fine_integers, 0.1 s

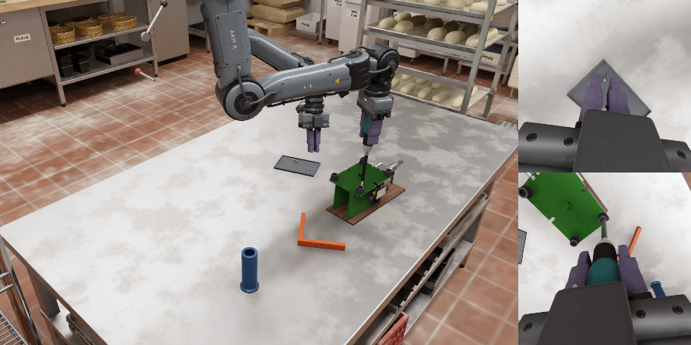R 425 -127 1054, 0 0 -100, 20 -98 0, 34. L 340 165 856, 0 -34 -94, -98 -19 7, 10. Base. Camera 51 -1183 1616, 6 84 -53, 100 -7 1
42489,-12667,105433,31257,3085,-25,3399,34012,16523,85591,22157,-17981,3166,1022,0,0,0

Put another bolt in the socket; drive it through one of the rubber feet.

42534,-12604,105495,31266,3098,-83,2470,32843,15613,83264,20447,-19784,3864,1022,-10,-8,-2
